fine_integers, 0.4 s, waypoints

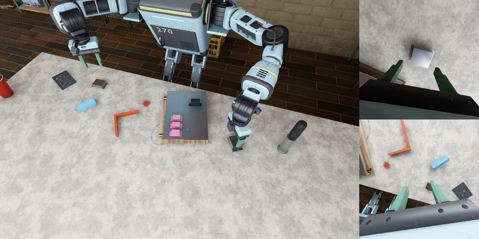R 527 -230 263, 0 0 -100, 54 -84 0, 55. L 571 461 68, 0 0 -100, 82 57 0, 80. Base. Camera 1096 419 857, -55 -23 -81, -34 94 -3
52708,-23042,26264,30092,8916,41,5483,57123,46066,6837,14586,27812,-39,7952,0,0,0

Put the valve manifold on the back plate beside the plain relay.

52736,-23075,26226,30091,8915,33,5483,56761,47638,6637,15732,27233,9,7952,1,40,0
